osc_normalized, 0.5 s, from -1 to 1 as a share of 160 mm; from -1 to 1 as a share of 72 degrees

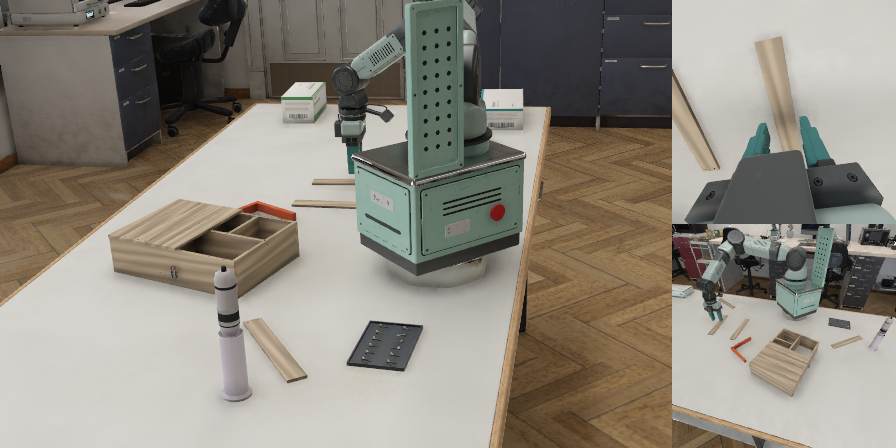R 533 -141 46, 0 0 -100, 77 -63 0, 44. Camera -1368 1002 772, 81 -46 -37, -51 -86 -5

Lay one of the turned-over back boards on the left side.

[-0.006, -0.011, -0.170, 0.000, 0.000, 0.000, 0.07]
